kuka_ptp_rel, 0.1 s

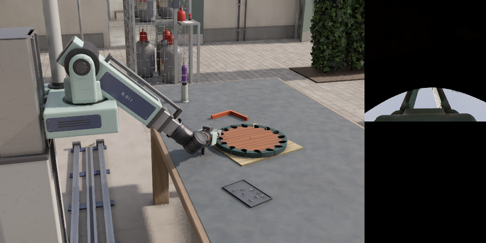R joints 3 49 26 26 108 -54 48, 581 151 46, 64 75 -19, -76 65 2, 6. Torso joints 695. Base. Camera 83 -1375 728, 21 91 -37, 97 -22 -1

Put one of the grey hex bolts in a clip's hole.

PTP_REL {A1 -0.06, A2 0.03, A3 0.1, A4 0.1, A5 0.03, A6 0.05, A7 0.01}
GRIP(21.5)
